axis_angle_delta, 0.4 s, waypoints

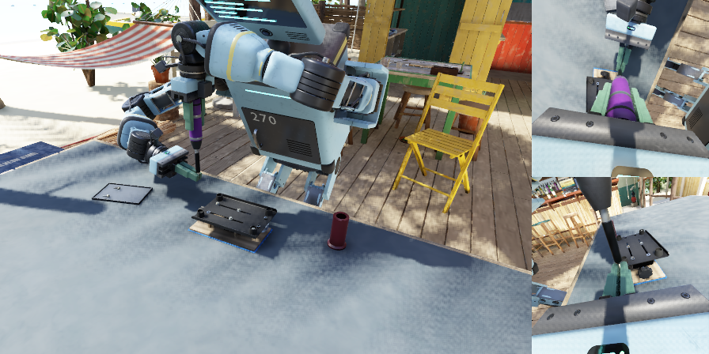R 431 -91 102, 0 98 -21, 100 0 0, 3. L 432 -83 259, 0 -4 -100, -100 0 0, 33. Base. Camera 1107 476 566, -78 -40 -47, -47 88 4

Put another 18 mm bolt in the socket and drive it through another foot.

right position: 0.0 0.0 0.2; rotation: 0.96 -0.27 0.02 0.4; gripper: 0.0
left position: -0.1 0.1 -0.6; gripper: 0.0
base: 0.0 0.0 0.0
